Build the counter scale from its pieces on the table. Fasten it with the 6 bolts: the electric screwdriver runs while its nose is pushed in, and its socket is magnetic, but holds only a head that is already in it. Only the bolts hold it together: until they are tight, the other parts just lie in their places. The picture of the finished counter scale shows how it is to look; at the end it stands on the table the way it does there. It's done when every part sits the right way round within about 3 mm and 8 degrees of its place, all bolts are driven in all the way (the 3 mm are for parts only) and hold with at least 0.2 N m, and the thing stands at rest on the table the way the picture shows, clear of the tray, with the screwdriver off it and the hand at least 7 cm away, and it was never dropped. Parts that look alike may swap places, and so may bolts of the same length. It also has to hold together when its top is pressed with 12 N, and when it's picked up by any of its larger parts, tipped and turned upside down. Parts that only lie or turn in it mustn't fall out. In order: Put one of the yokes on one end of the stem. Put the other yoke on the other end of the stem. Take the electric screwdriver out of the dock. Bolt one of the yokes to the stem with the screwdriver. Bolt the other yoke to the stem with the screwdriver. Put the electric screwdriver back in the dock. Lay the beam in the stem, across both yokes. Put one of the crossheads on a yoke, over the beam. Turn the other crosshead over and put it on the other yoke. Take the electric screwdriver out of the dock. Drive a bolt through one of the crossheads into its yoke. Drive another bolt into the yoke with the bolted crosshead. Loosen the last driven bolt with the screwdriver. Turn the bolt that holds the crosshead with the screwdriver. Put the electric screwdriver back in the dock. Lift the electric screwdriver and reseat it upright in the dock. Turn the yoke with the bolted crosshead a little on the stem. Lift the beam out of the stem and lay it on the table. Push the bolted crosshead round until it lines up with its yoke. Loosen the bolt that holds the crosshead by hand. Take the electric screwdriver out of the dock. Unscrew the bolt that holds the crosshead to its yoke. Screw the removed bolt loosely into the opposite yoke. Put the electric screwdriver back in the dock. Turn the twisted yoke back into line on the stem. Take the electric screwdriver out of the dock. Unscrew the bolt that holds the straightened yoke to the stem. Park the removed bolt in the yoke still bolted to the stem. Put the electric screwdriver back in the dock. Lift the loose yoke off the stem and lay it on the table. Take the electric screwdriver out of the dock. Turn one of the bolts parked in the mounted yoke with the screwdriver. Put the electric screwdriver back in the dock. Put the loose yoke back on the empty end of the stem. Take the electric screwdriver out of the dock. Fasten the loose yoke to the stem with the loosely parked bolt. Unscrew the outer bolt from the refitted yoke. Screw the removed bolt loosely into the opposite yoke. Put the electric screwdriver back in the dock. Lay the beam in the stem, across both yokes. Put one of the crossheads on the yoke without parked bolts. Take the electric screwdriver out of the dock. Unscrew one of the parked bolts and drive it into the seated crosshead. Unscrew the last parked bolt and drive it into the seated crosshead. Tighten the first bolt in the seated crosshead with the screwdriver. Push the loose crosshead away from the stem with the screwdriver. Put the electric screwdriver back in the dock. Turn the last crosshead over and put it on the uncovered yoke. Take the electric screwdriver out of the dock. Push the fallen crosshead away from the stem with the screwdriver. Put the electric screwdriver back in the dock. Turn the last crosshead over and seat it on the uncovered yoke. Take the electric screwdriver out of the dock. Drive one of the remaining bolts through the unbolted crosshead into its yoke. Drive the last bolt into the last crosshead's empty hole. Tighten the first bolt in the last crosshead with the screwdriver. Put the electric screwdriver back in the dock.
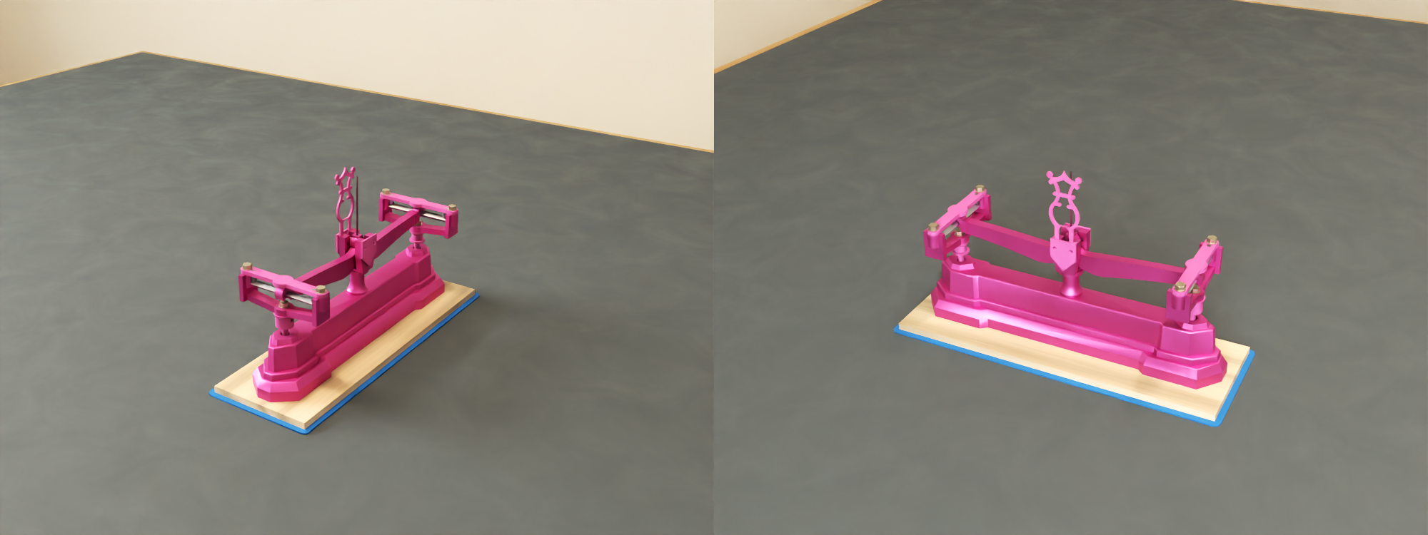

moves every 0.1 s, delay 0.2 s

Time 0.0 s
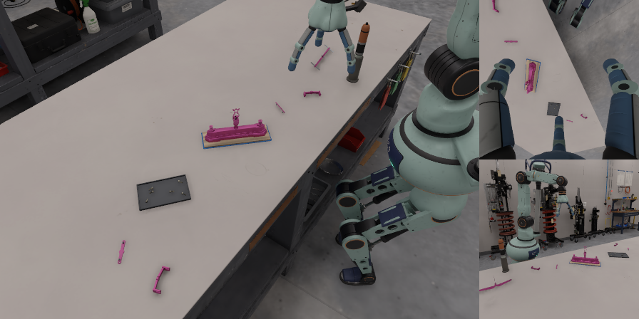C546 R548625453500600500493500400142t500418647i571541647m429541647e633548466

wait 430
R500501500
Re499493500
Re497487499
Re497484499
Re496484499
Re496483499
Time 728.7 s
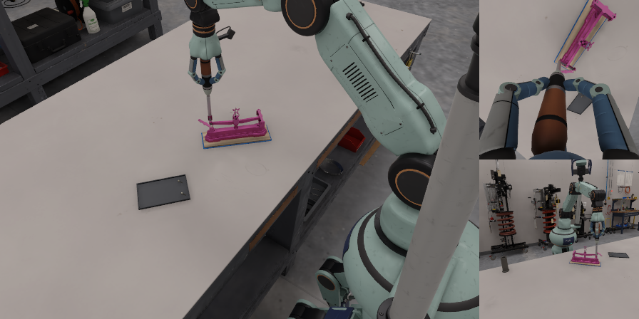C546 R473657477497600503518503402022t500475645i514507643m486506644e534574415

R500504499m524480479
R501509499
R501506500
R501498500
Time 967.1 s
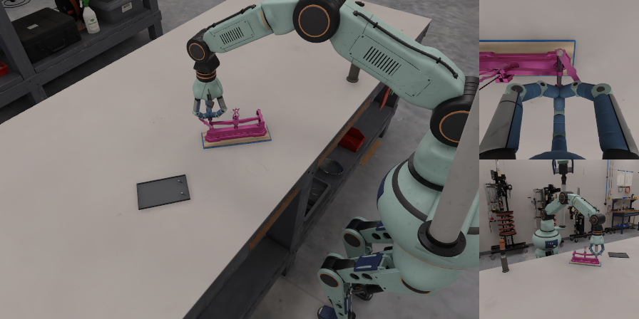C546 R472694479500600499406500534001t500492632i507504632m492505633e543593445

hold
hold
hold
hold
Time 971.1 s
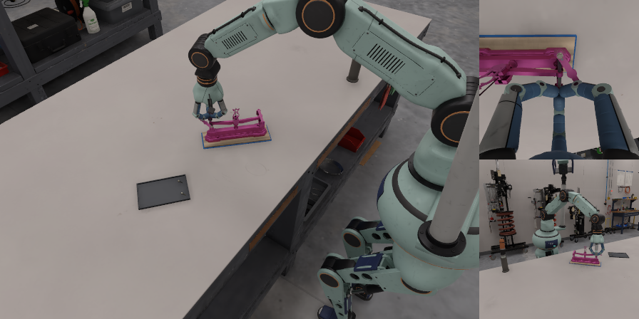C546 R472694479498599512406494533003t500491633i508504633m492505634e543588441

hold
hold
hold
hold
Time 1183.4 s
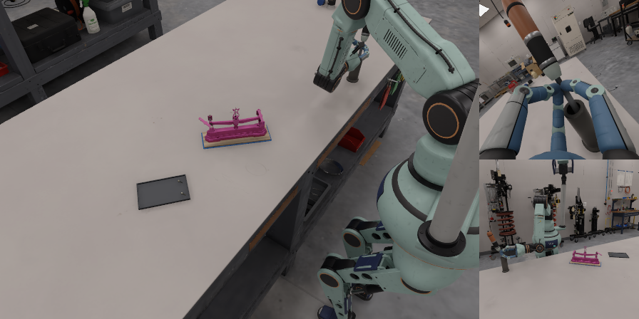C546 R609678563560496580544585472000t500494642i511505645m494501642e579599484

R501500501499500502500
R501499501498500502500
R500499501498500502500
R500499501498500502500
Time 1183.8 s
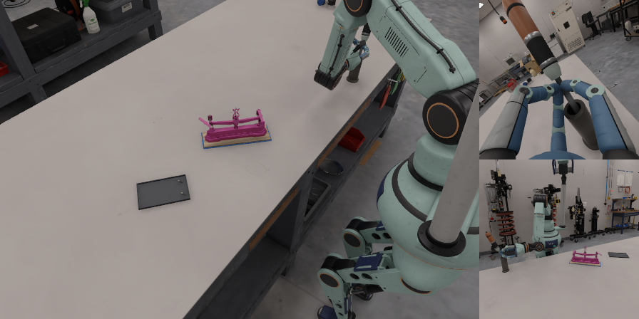C546 R609678564560501580540586469000t500494642i511505645m494502642e579597484

R500499501499500502500
R500499500499500502500
R500499500
R500499500499500501500
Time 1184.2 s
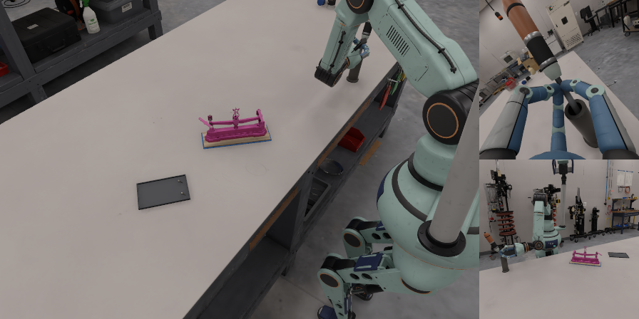C546 R609678564560505580538587467000t500494642i511505645m494502642e580595483

hold
R500499500
hold
hold
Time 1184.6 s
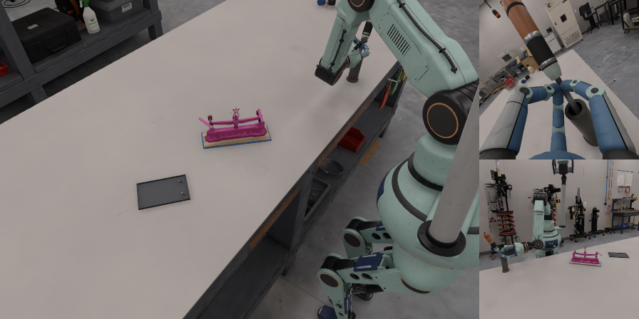C546 R609678565560506580537587466000t500494642i511505645m494501642e580594483

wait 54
R500500500499500500500
R500500501499500501500
R501499501499500501500
R501499500498500501500
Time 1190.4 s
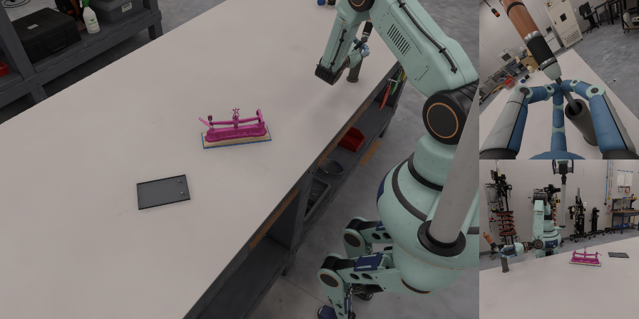C546 R609678565560507580536586465000t500494642i511505645m494501642e580594483

R501500500498500501500
R501500500499500501500
R500499500499500501500
R500499501498500501500
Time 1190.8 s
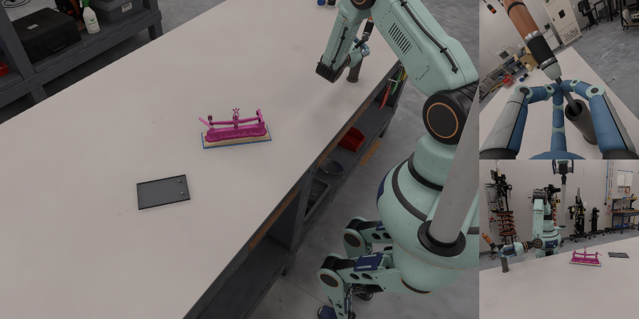C546 R610679565559510580535586463000t500494642i511505645m494501642e581592482

R501499501498500501500
R501499500498500501500
R500500500498500501500
R500500501499500501500
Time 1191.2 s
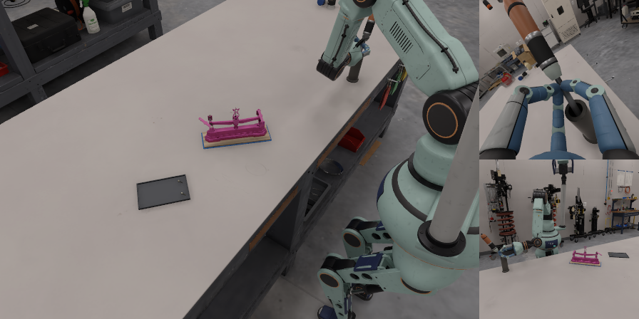C546 R610679566559513580533586461000t500494642i511505645m494501642e581591482

R500499501499500501500
R501499501498500501500
R501500501498500501500
R500500500500500500500
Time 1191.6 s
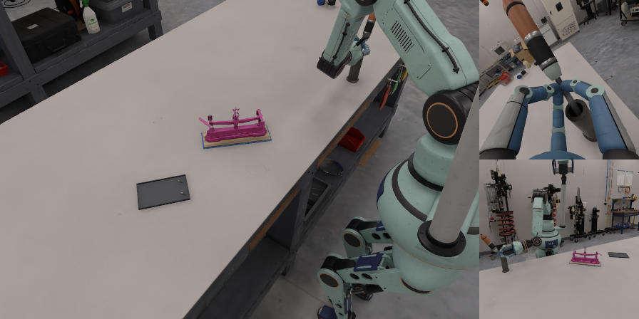C546 R610679566559517579532585458000t500494642i511505645m494501642e582589481

hold
R500500500500500500500
hold
hold
hold
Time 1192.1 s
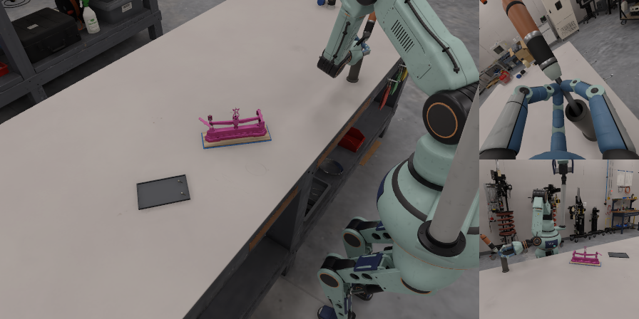C546 R610679566559517579532585458000t500494642i511505645m494501642e582589481

hold
hold
hold
R500500500499500500500
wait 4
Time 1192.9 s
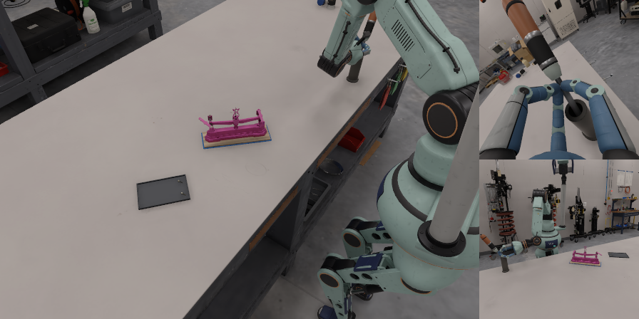C546 R610679566559518579531585458001t500493642i511505645m494501642e582589481

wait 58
Rt500517488i469483474m524488480
Rt500514490i472485478m520490483
Rt500512492i475487481m518492486
Rt500511493i477488483m516493488
R500499500t500510494i478489484m515494489
Rt500509495i479489486m514494490
Rt500508495i480490486
Ri480490487m513494491
Rt500508495i481490487
hold
R500500500m512495492
Rt500507496i482490488
hold
hold
Rt500506496i483491489m511496493
Rt500504497i486493491m508497495
R500501500t500503498i487494492m507498496
Rt500502499i489494494m506499497
Ri490495494m505500498
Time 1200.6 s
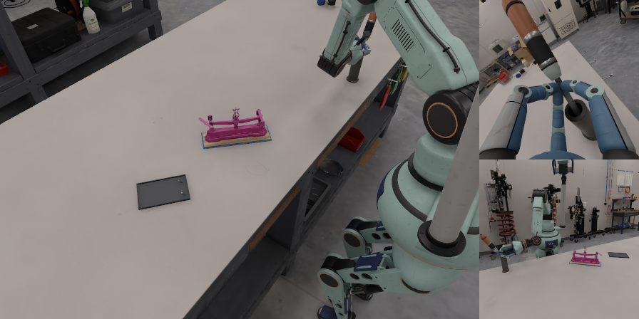C546 R610679566559518579531585458002t500492643i511505645m493501642e582589481

Rt500502499i490495495m504500498
Ri491496495
Rt500502499
Rm503501499
Rt500501500i492496496
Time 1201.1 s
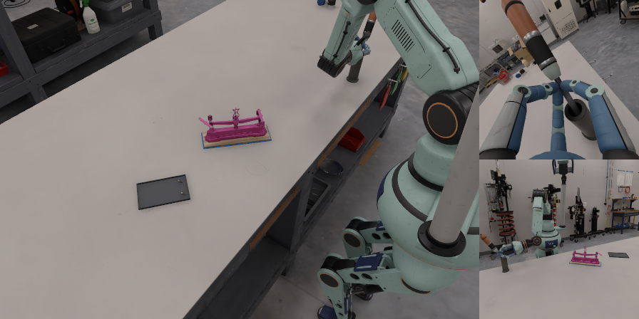C546 R610679566559518579531585458003t500491643i511505645m493502642e582589481

hold
hold
Ri492497496
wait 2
R501500500t500500499i494498497m501502500
Rt500499501i496499498m500503501
R500500500t500498501i497499498m499503501
R500500500i498499499
R500500500500500501500t500500501i497499499m500502501
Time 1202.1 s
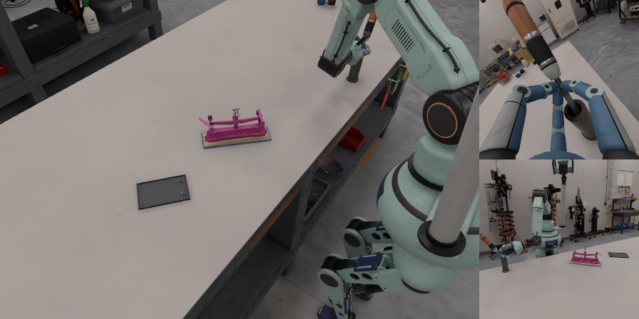C546 R610679565559518579531585458004t500490644i510505645m492502643e582588481

Rm500502501
R500500500500500500500i497499499
Rm501501501
Ri497498499m502501500
Rt500501500
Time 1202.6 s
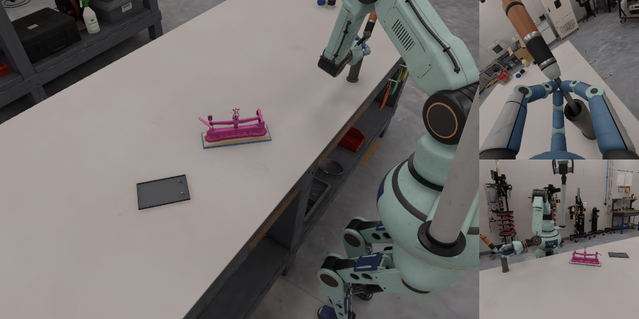C546 R610678565559518579531585458006t500489645i510506645m490504644e582588481

Ri496498499
hold
hold
Rm502501500
hold
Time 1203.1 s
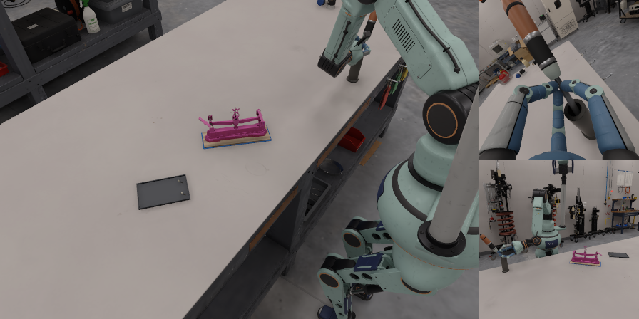C546 R610679565559518579531585458005t500490645i510505646m490504644e582588481

R500500501500500499500
R500501502501500499500
hold
hold
Rm501501500
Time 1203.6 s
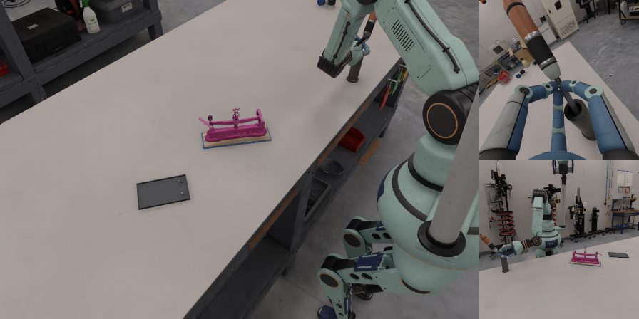C546 R610679565559517579532585458005t500490645i510505646m491503645e582589481

hold
hold
Ri497499499
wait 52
R500501501
Rt500499500i498499499m500502500
Rt500497501i500501500m498503501
Rt500496501i502502500m497504502
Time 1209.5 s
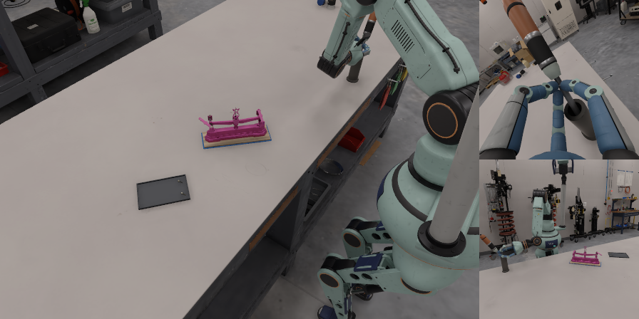C546 R610679565559517579532585458005t500490645i511505646m491503645e582589481

Rt500496501i503503501m496504502
hold
R500500501t500497500i502503500
Rt500498500
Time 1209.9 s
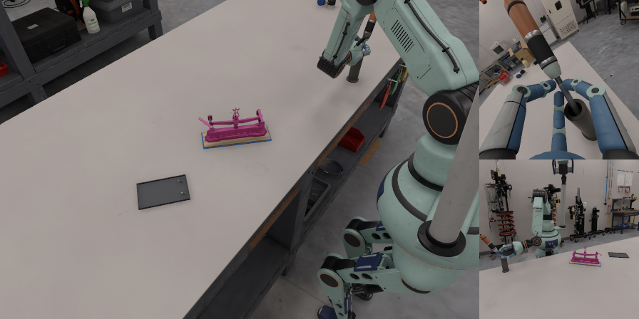C546 R610679566559517579532585458014t500486646i514507647m487507646e582589481

Ri500501500
Ri500499500
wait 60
Rt500499500i500501500m498501500
hold
R500500499t500497500i502501500m497501500
R499500499t500498500m498501500
R499500499499500500500
R500500499497500501500
R500499499496500503500
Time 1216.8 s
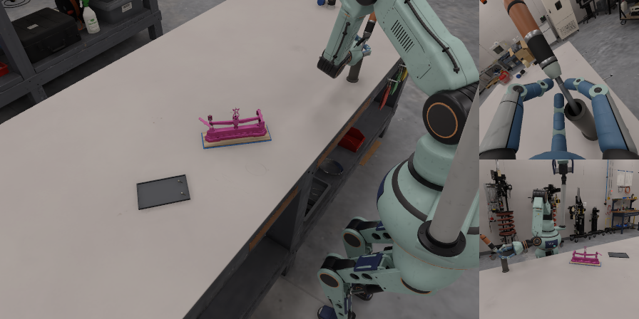C546 R610679566559517579532585458022t500481647i516509647m483509647e582589481

R500499499496500503500
R500500500495500503500
R500500500495500503500
R500500500495500503500
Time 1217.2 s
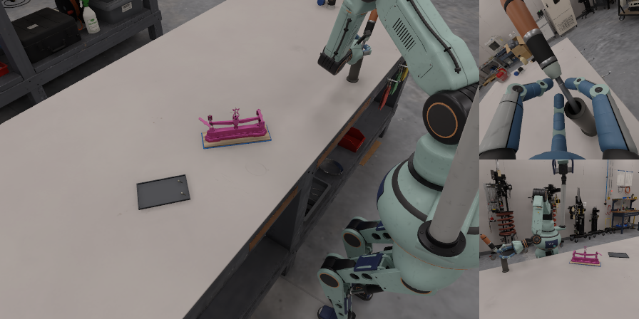C546 R610679565558524578529584453023t500481647i517509647m483509647e583585480

R500500500495500503500
R500500500495500503500
R500500499495500503500
R500500500495500502500
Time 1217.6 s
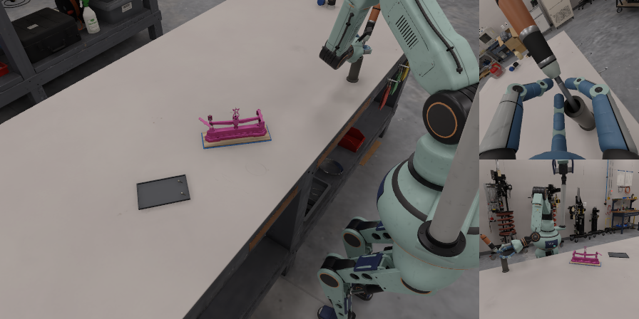C546 R610679565557532576525581447023t500481647i517509647m483510647e584582478

R500500500496500502500
R500499500496500503500
R500499500495500503500
R500500500495500503500
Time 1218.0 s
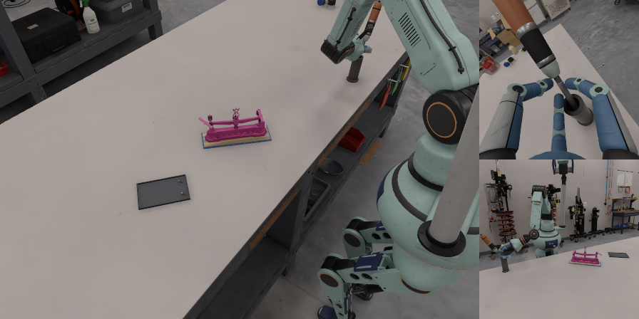C546 R610679565556538574523578442023t500481647i517509647m483509647e585580477

R500500500496500502500
R500500499497500502500
hold
hold
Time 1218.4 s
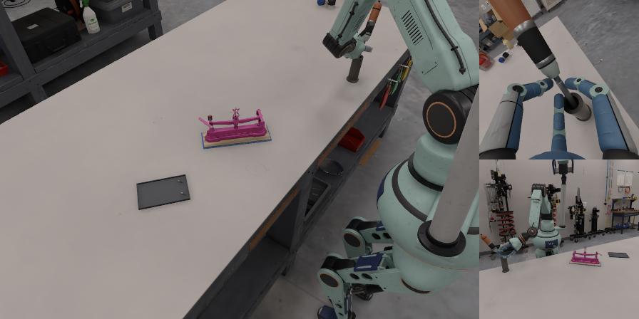C546 R610679565554546571519575437023t500481647i517509647m483509647e587577476

hold
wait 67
R501500501
R501501501
R501502501
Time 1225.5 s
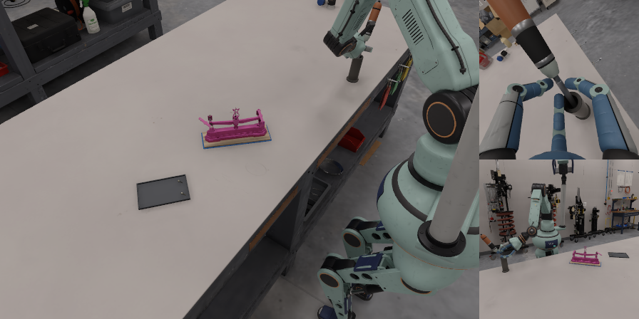C546 R610679565554547570519575436023t500481647i517509647m483509647e587577476

R502501501
R502501501
R502502501
R502502502
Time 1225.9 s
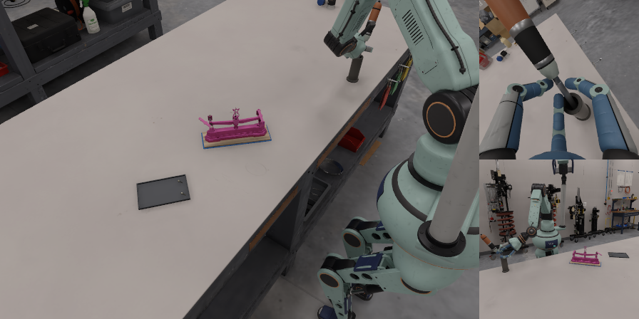C546 R610680565554547570519575436022t500481647i517509647m483509647e587577476

R500500500m500503500
hold
hold
Rm500503501
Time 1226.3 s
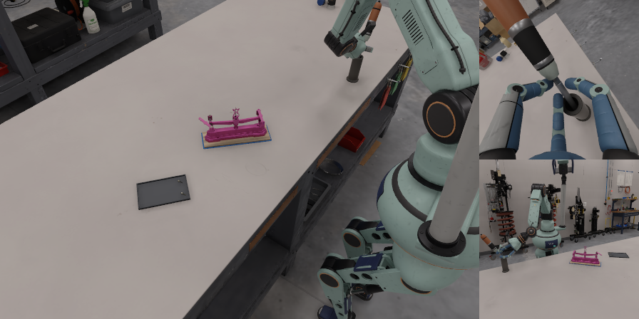C546 R610680565554547570519575436022t500481647i517509647m483508646e588577476

Rm500504501
hold
hold
hold
Rm500504501
hold
Rm500505500
hold
hold
hold
Rm499505501
hold
Rm499506501
hold
hold
hold
hold
Rm499506502
hold
hold
Rm499506501
hold
hold
hold
hold
Rm500506500
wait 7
Rm499506501
hold
hold
hold
R500501499
R500501499499500500500
R500501499498500500500
R500500500498500500500
R501500500498500501500
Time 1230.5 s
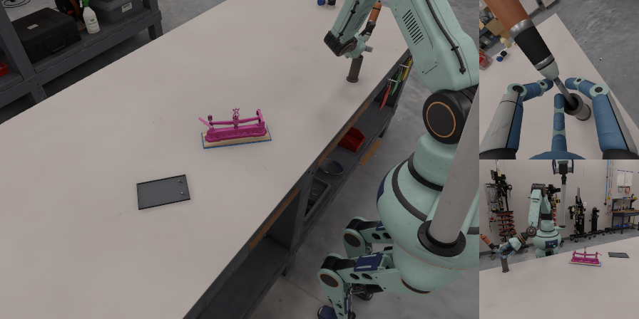C546 R610680565554548570518574436022t500481647i517509647m484510647e588577476

R501500500497500502500
R501500500497500502500
R501499500497500501500
R501499500497500501500t500501500i499500500m500503500
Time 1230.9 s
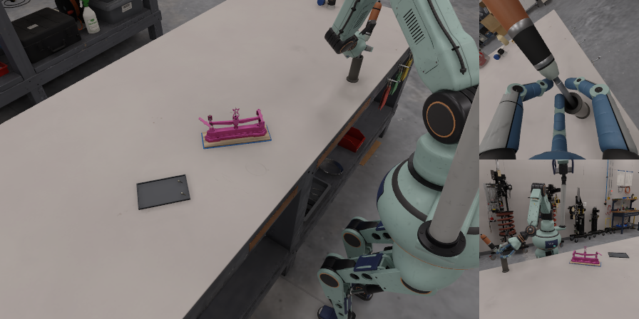C546 R610680565552551568516572433023t500481647i517509647m483511647e588575475

R501500500497500501500m501500500
R500500500497500501500m501498500
R500500500498500502500
R500499500498500502500m502498500
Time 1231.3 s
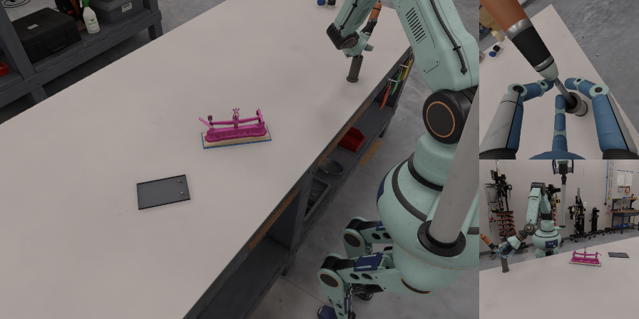C546 R610680565552555565515569430023t500482647i516509647m483512647e589574475

R500499500497500502500m501498499
R500499500497500502500
R501499500498500501500
R500499500498500501500
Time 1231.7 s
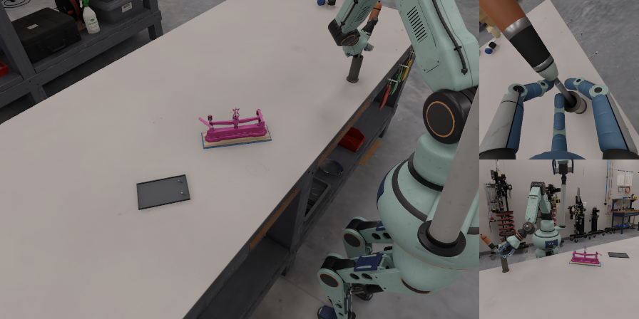C546 R610680565550559563513567427021t500482647i516509647m484509647e590573474

hold
hold
hold
hold
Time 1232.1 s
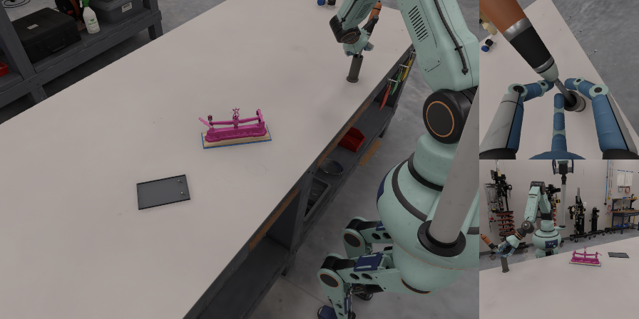C546 R610679565549561562512566425021t500482647i516509647m484509646e591572474

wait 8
R501500501
R501501501
R501501501
R501501501
R501501501
R501501502
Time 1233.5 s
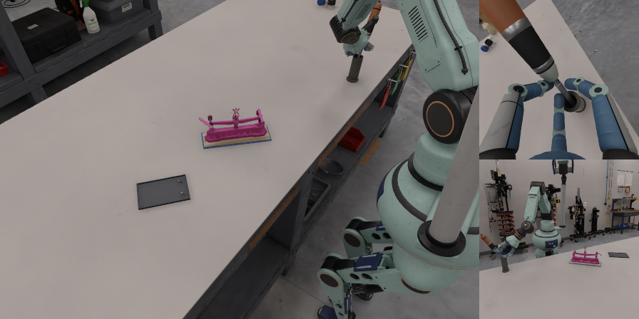C546 R611680565549561562512566425021t500482646i516509647m484509646e591573474

R501501502
R501501501
hold
R500501500
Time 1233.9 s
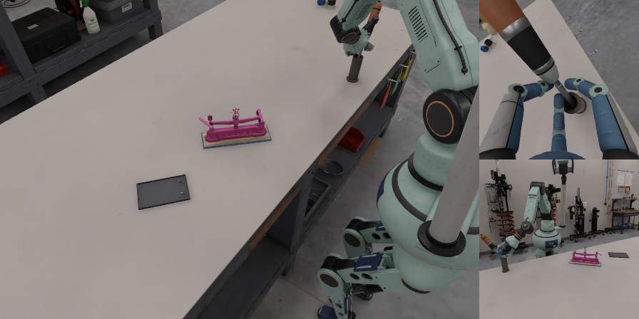C546 R611680566549561562512566425021t500482646i516509647m484509646e591573475

R501501501
R501501501m501500501
R501501501
Rm501500500
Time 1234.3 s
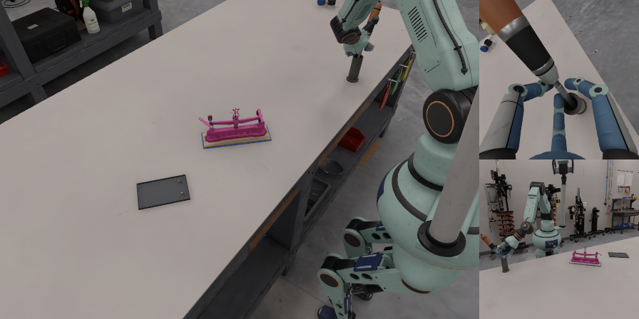C546 R611681566549561562512566425021t500482646i516509647m484509646e591573475

R501501500
hold
hold
Rm500501500
Rm500502500
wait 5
Rm500503501
hold
hold
Rt500500501m500503500
hold
hold
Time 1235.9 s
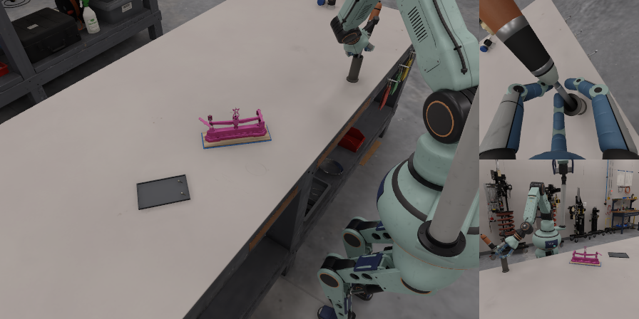C546 R612681566549561562512566425020t500482647i516509647m485508647e591574475

hold
hold
Rt500501499m500504500
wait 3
Rt500499500m500504501
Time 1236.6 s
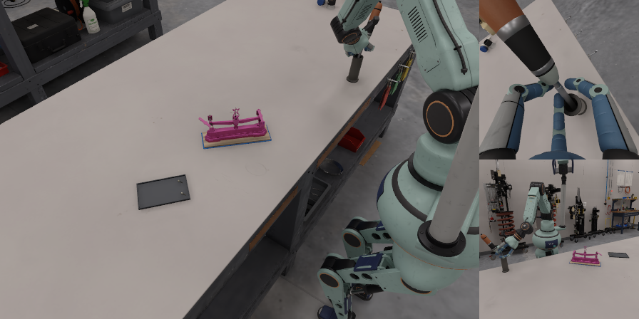C546 R612681566549561562512566425019t500483647i516509647m485508646e591574475

hold
hold
hold
hold
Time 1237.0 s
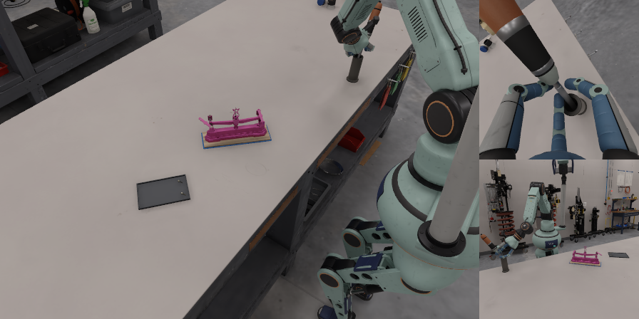C546 R612681566549561562512566425020t500482646i516509647m485509646e591574475

hold
hold
hold
Rm500505501
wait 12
Rm499504500
hold
hold
hold
Rm499505501
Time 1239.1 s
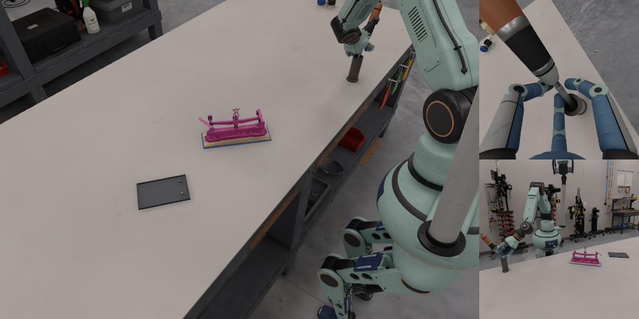C546 R612681566549561562512566425020t500482646i516509647m485509646e591574475

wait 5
Rm499505502
hold
hold
hold
hold
